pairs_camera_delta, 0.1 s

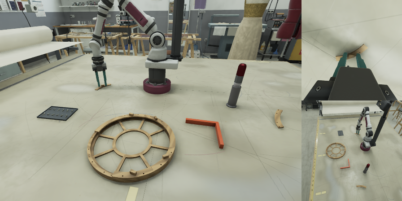R -308 -104 997, 1 87 50, -94 17 -29, 29. Camera 418, -1 -87 -49

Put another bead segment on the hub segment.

position x=+0 y=+0 z=+0 grip=-29
